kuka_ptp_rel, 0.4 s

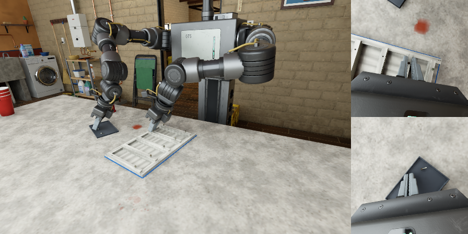R joints 100 13 -133 88 -71 -10 -135, 602 -288 19, 25 -44 -86, -86 -51 1, 2. L joints 81 16 -94 96 -55 -2 76, 504 -28 35, 0 -50 -86, -100 0 0, 11. Torso joints 641. Base. Camera 1031 457 388, -75 -52 -40, -56 83 -3

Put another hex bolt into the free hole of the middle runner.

R: PTP_REL {A1 2.96, A2 6.90, A3 5.35, A4 6.38, A5 3.34, A6 3.12, A7 2.27}
R: GRIP(0.0)
L: PTP_REL {A1 1.33, A2 -0.14, A3 1.21, A4 0.88, A5 -1.09, A6 0.85, A7 1.64}
